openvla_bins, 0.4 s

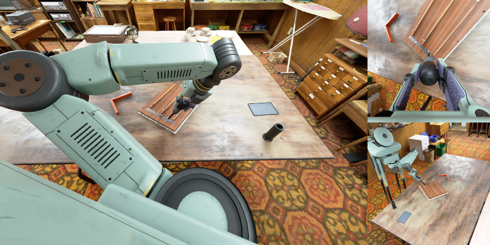R -8 -75 508, -43 31 85, 90 13 40, 36. Base. Head 19 53. Camera 1298, 0 -60 -80

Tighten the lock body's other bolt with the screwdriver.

126 125 133 128 128 128 0 128 128 128 128 128
